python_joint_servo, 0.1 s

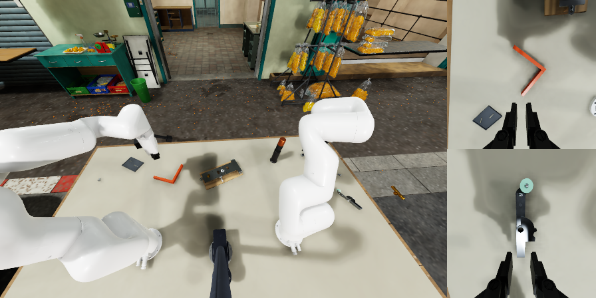R joints 9 29 -42 118 31 42 33, 504 -598 60, 4 0 -100, -100 -6 -4, 27. L joints 39 -21 -34 139 -14 59 -59, 430 311 198, 0 0 -100, -96 -28 0, 13. Camera -82 -6 805, 65 -5 -76, -8 -100 0
right.servo_j([0.151, 0.507, -0.737, 2.053, 0.546, 0.733, 0.583])
right.gripper.move(0.027)
left.servo_j([0.679, -0.365, -0.586, 2.434, -0.238, 1.027, -1.034])
left.gripper.move(0.013)

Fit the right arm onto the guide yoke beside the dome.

right.servo_j([0.147, 0.510, -0.731, 2.056, 0.552, 0.723, 0.575])
